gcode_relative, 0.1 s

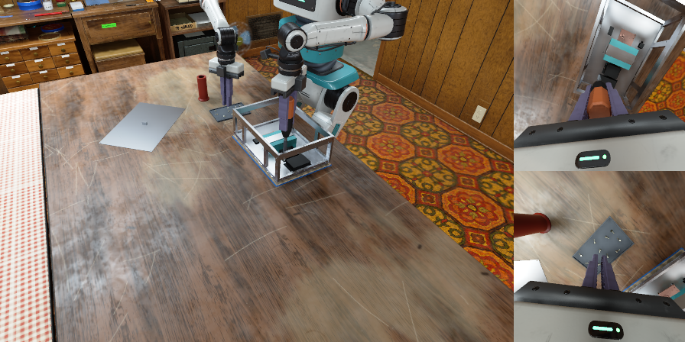R 478 -16 812, 6 3 -100, -40 91 0, 9. L 534 390 939, 0 0 -100, -94 -35 0, 34. Base. Camera 1174 1041 1522, -48 -59 -65, -78 63 0

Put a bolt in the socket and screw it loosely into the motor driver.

T1 G91 G1 X0.0 Y0.0 Z0.0 A0.0 B0.0 C0.0 S9.3
T2 G91 G1 X-0.4 Y-0.3 Z-3.4 A0.0 B0.0 C0.0 S23.8
